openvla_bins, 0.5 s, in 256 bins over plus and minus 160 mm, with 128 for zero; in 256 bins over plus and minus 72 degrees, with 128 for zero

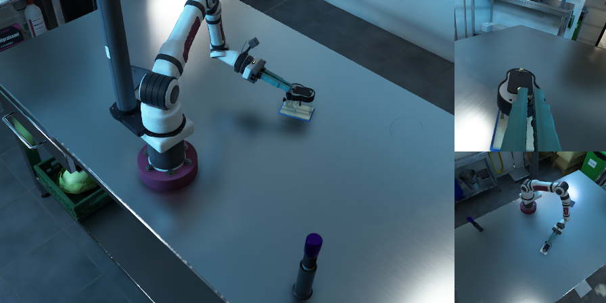R 187 -200 1578, 86 49 -12, -42 58 -70, 6. Camera 1102, 1 -69 -73

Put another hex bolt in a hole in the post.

128 128 128 128 128 128 67
